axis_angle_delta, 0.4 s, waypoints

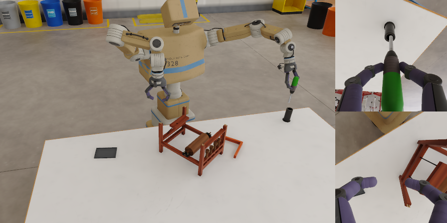R 362 -288 246, 0 0 -100, 72 69 0, 46, tips 0 -32 130, 0 31 131. L 564 509 233, 42 5 -91, -9 100 1, 23, tips 0 21 145, 0 -19 145. Base. Camera 1465 -805 1006, -73 38 -56, 46 89 1

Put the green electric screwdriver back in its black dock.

right position: 0.0 0.0 0.0; gripper: 4.6; thumb: 0.0 0.0 0.0; index: 0.0 0.0 0.0
left position: 0.0 -0.1 -0.6; rotation: -0.68 -0.53 -0.51 0.1; gripper: 0.8; thumb: 0.0 -2.2 -0.9; index: 0.0 3.1 -1.5
